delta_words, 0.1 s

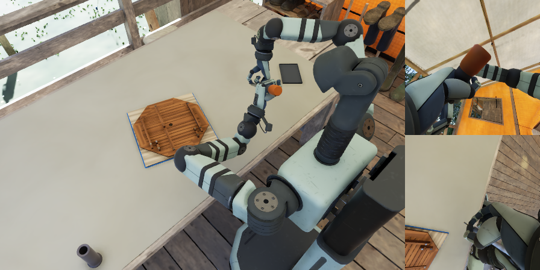R 162 795 869, -68 69 -26, 73 64 -22, 0, tips 15 33 90, 16 44 92, 6 37 59, -8 35 52. L 249 699 772, 88 -25 41, 42 80 -43, 0, tips 30 -53 86, 17 -31 58, 5 -30 57, -8 -28 51. Base. Camera 994, -3 79 62, 100 4 0

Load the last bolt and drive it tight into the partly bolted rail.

R right 0t500501499i500499500m500500499r500500500 L right 0 tipaway 0 open 1t499498499i501492490m499490492r499491493 B500500500
